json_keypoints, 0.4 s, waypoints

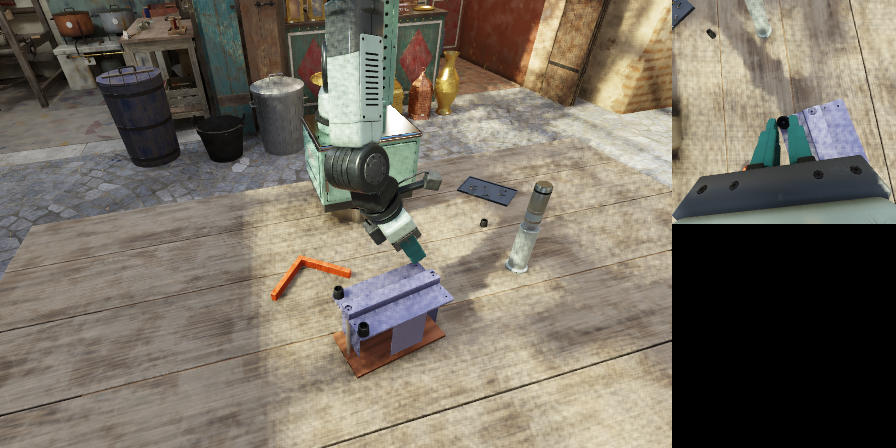R 398 -26 154, -1 50 -87, 100 3 0, 16. Camera 873 -292 618, -77 20 -60, 27 96 -3
{"arm": {"points": [399.5, -85.7, 257.6, 379.5, -26.4, 153.6, 416.0, -25.1, 153.7]}}

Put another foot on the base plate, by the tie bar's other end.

{"arm": {"points": [399.8, -85.7, 250.8, 381.0, -26.3, 146.9, 415.0, -25.1, 147.0]}}
